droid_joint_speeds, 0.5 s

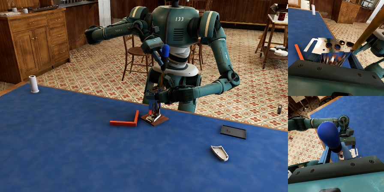R joints 79 28 -73 121 75 -62 18, 382 76 307, 19 69 -70, 96 -26 1, 34. L joints 36 30 -44 83 -66 83 -84, 406 45 137, -38 -86 -34, -92 40 0, 75. Torso joints 405. Base. Camera 1423 456 670, -81 -37 -44, -42 91 1

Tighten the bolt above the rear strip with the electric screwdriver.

[-0.02, 0.00, -0.01, 0.00, -0.02, 0.01, 0.00, 1.00, 0.00, 0.00, 0.00, 0.00, 0.00, 0.00, 0.00, 0.34, 0.000, 0.000, 0.000, 0.000]
